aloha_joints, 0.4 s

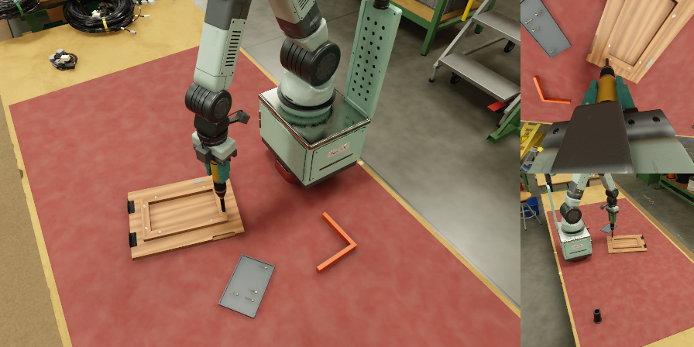R joints -9 21 7 134 -6 25 0, 326 59 969, 1 0 -100, 36 -93 0, 32. Camera 552 655 1690, -33 -57 -76, -86 51 -1
[-0.154, 0.363, 0.125, 2.340, -0.104, 0.440, -0.004, 0.34]

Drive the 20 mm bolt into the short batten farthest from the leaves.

[-0.120, 0.363, 0.123, 2.351, -0.104, 0.429, -0.038, 0.00]
